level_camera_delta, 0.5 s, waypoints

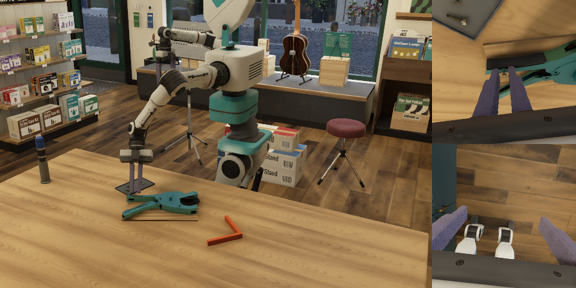R -270 544 2298, 0 100 0, 45 0 89, 128. L -319 816 1511, 3 82 -57, 100 1 6, 16. Base. Camera 868, 0 37 93, 100 -1 0

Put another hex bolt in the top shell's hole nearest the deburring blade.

L500477500500500500500
